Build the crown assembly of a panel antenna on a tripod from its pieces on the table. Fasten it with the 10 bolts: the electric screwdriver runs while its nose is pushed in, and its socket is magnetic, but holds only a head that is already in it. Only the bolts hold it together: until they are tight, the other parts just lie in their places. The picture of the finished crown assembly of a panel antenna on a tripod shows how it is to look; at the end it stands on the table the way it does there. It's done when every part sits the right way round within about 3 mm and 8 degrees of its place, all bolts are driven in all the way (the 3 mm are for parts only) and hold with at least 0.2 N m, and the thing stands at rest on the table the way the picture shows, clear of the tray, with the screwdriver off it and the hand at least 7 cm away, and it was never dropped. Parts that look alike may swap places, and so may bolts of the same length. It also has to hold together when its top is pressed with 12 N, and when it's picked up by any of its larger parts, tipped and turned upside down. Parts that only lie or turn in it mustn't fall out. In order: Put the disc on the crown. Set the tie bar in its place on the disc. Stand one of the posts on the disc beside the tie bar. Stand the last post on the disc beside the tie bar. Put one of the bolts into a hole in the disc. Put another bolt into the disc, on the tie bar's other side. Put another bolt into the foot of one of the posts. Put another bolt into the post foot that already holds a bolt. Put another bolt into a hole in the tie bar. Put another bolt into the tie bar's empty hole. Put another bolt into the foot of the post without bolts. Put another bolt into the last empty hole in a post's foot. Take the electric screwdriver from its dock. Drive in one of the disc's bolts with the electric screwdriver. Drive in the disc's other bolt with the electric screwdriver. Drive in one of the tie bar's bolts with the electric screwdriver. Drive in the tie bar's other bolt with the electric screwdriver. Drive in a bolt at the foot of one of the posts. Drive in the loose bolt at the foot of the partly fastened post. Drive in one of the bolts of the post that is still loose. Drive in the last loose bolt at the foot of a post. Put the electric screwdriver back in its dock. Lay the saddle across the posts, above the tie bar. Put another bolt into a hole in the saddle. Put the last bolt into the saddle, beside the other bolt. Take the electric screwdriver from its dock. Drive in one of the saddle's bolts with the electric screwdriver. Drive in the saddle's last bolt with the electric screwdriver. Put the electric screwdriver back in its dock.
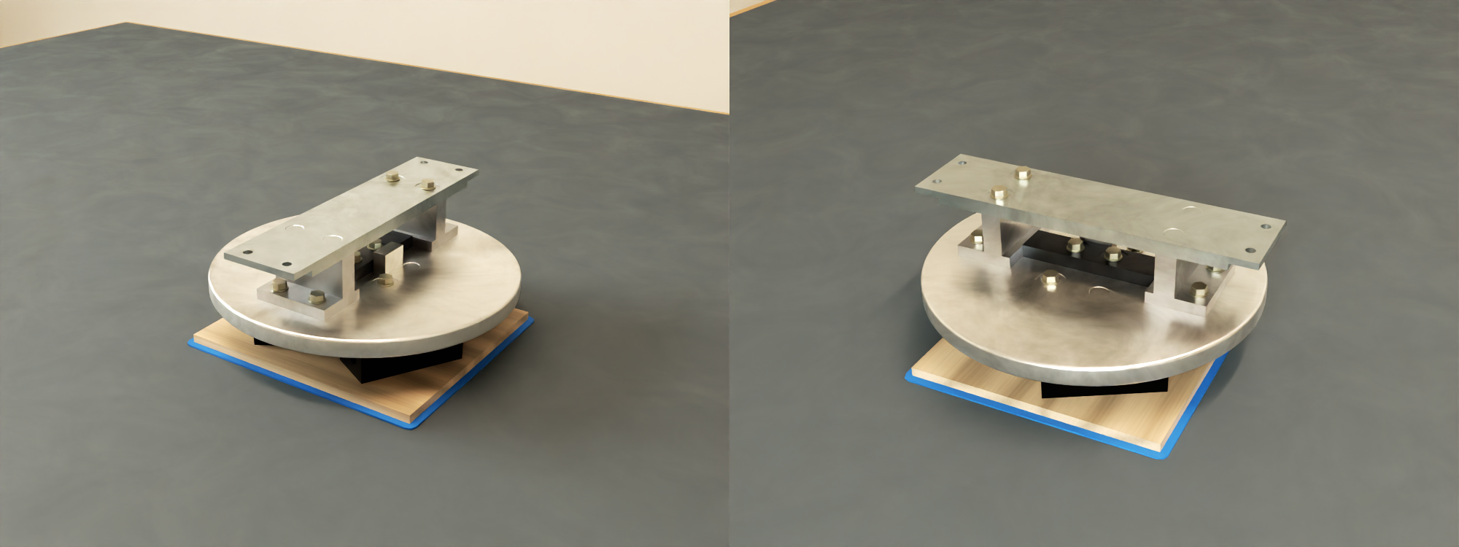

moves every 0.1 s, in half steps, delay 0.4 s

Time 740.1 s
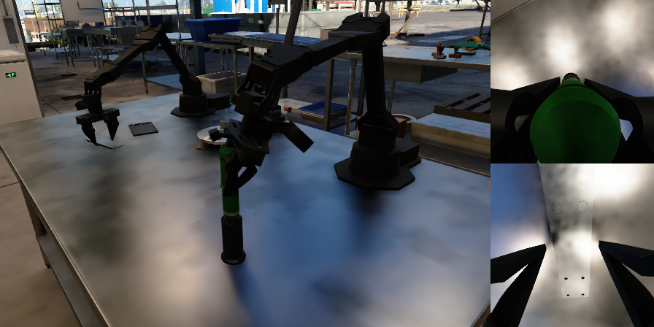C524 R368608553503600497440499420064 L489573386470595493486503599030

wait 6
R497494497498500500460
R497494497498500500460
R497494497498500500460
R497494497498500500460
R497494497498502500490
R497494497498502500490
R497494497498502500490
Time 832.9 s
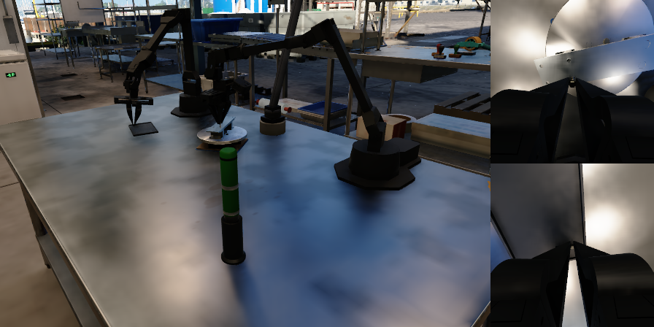C524 R382606601487599492407485466003 L477585529501600497555502584008

R500488498498498500500 L491488490
R497470495497496503500 L492484500501500506500
R494460493497486505500 L493486504
R492458492497474507500 L493492504501500504500
R489466490500462508500 L495498503
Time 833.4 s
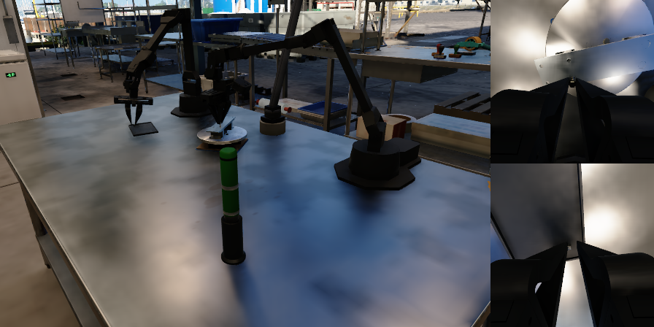C524 R381605601487599492407485465012 L477585529501600497555502584008

R492474492502458508500 L495502503500500502500
R492478492502456508500 L495502503
R492480492502454508500 L496500501
R492480492501454506500
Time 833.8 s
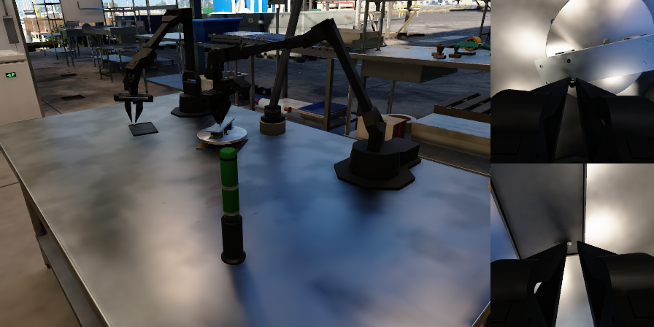C524 R382603601488599492412485456012 L477585529501600497555502584008

R492480492501456506500
R492482494501456506500
R492482494502456508500
R492486494501454506500
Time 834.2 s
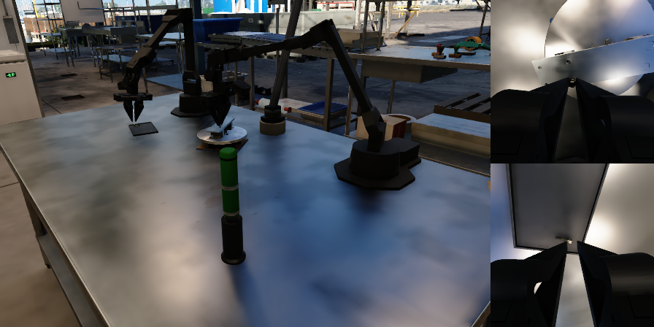C524 R382602601488599492427486433012 L477586529501600496555502584008

R495490495503454503500
R495492495503454503500
R495492495503456503500
R495492495503456503500
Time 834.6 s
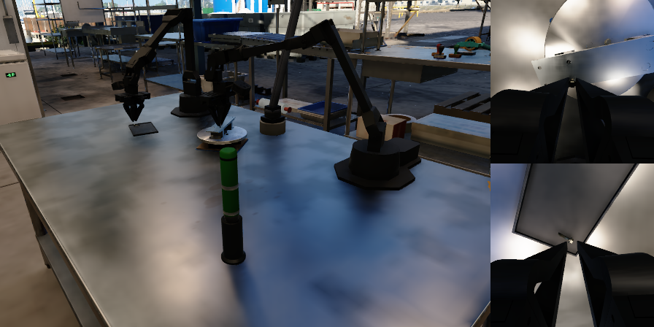C524 R382602601489599493448488416012 L477586529501600496555502584008

R493492496503456503500
R493492496503456505500
R493492496503456505500
R495492495503454503500
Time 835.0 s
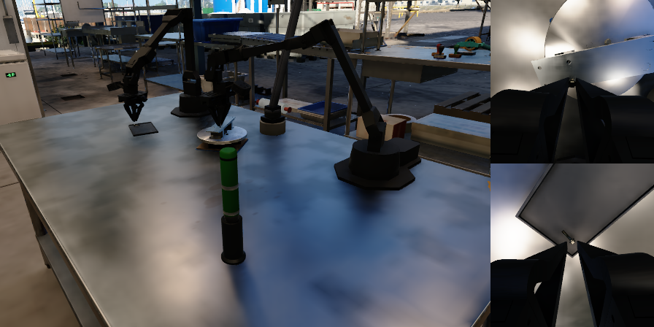C524 R383602601491599493473490404012 L477586529501600496555502584008

R495492495503452503500
R494492493503454503500
R494490493503456503500
R494490493503456503500
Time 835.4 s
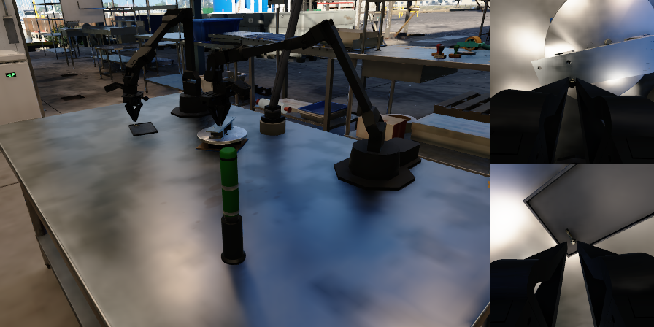C524 R383602602491599493499493400012 L477586529501600496555502584008

R497492495501454504500
R497492495501454504500
R497492495501454504500
R497492495501454504500
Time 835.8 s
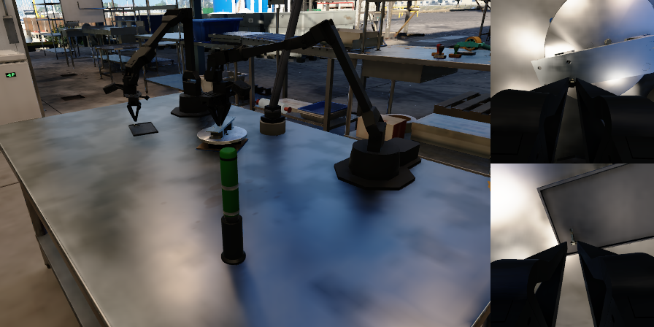C524 R383602602492599494527496404012 L477586529501600496555502584008

R497492495503454503500
R497492497503456503500
R497492495503456503500
R497492495501454504500
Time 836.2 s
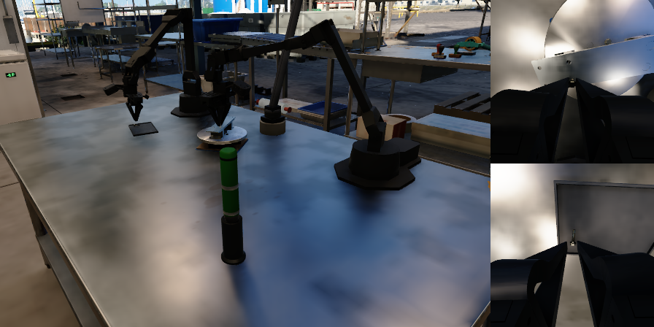C524 R384602602493600494553498415012 L477587529501600496555502584008

R496492493500452502500
R496492493500452502500
R497490495500454502500
R495492495501456504500
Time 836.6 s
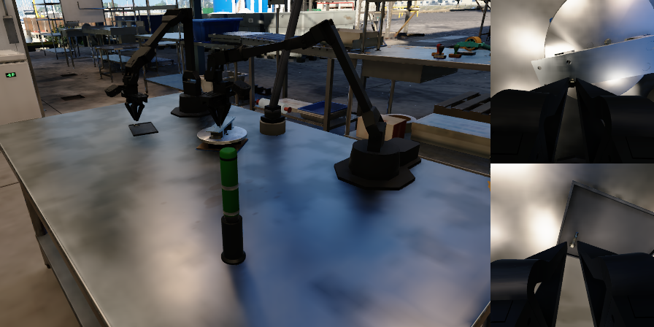C524 R384602602494600494573501432012 L477587529501600496555502584008

R495492495501456504500
R495492495501456504500
R495492495501454504500
R495490495500454502500
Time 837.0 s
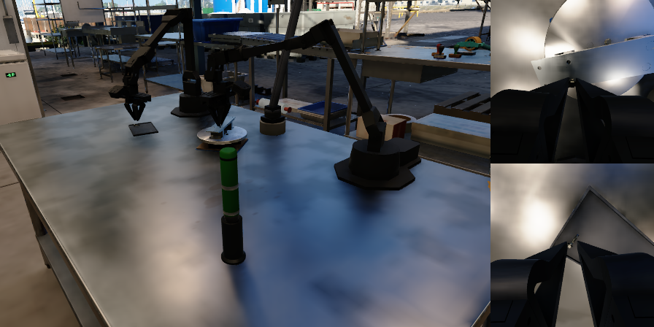C524 R385601602495600494590502456012 L477587529501600496555502584008

R494490493500454502500
R494490493500454502500
R495492495501454504500
R495492495501454504500
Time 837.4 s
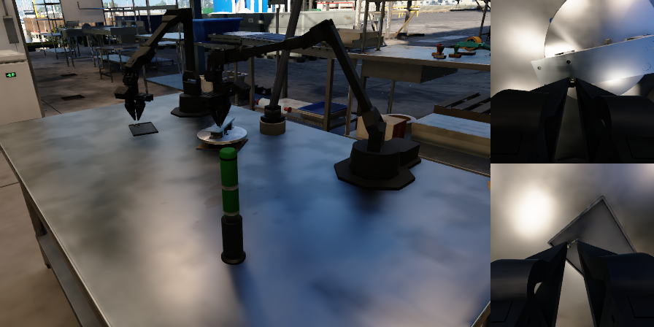C524 R385602602496600495598503482012 L477587529501600496555502584008

R495492495500454502500
R497492495500454502500
R497492495499454502500
R495492495499456502500
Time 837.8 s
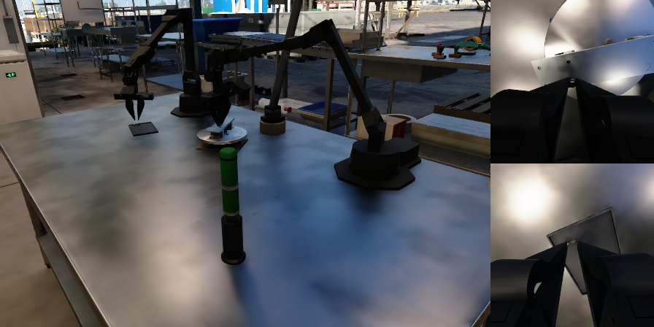C524 R385601602497600495599504510012 L477587529501600496555502584008

R495492495499456502500
R495492495500456502500
R497490495500454502500
R497490495499454502500
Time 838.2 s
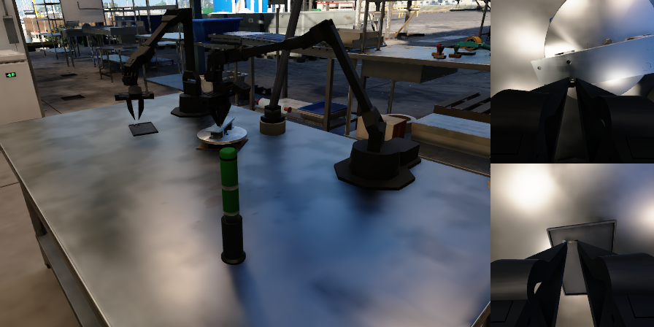C524 R385601602498600495593504537012 L477587529501600496555502584008

R496492493499454502500
R496492493499454502500
R496492493499454502500
R496490493499454502500
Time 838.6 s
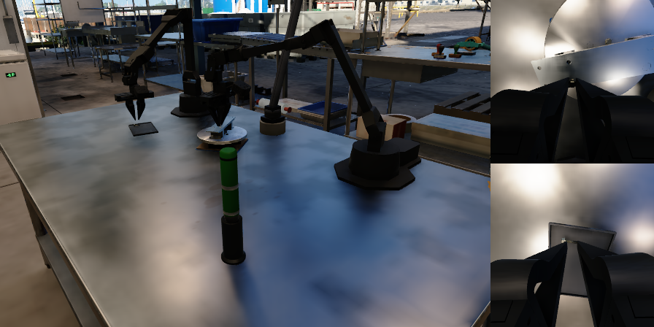C524 R386601602499600496579503561012 L477587529501600496555502584008

R496490493499454502500
R497492495499454502500
R497492495499454502500
R496492493499454502500
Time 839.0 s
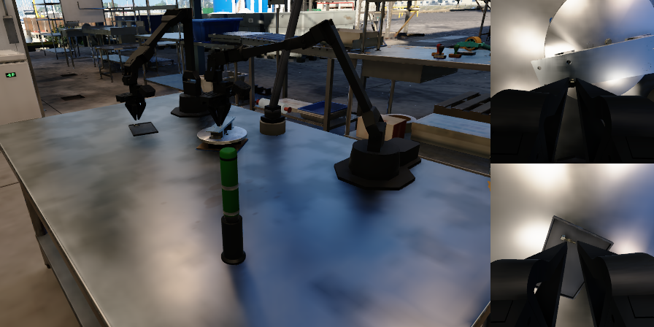C524 R386601602499600496560504580012 L477587529501600496555502584008

R497492495499454502500
R496492493499454502500
R496492493499454502500
R496490493499454502500
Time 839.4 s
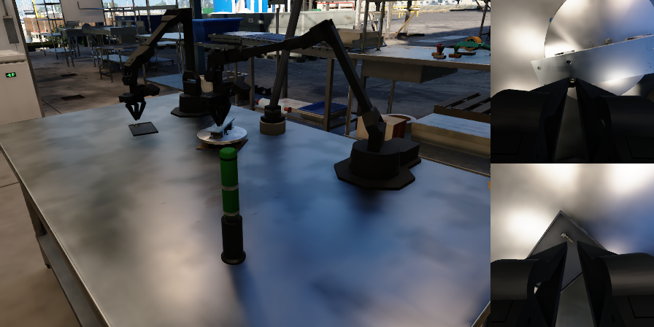C524 R387601603500600496535503594012 L477587529501600496555502584008

R496490493496454501500
R496490493496454501500
R496492493496454501500
R495492495499458502500
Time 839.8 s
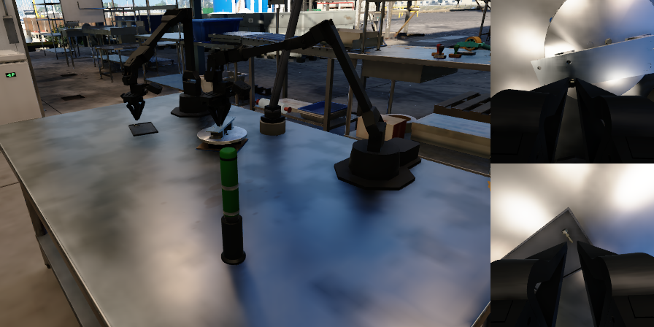C524 R387601603501600497508503600012 L477587529501600496555502584008

R495492495499460502500
R494492493499470502500
R494492493
hold
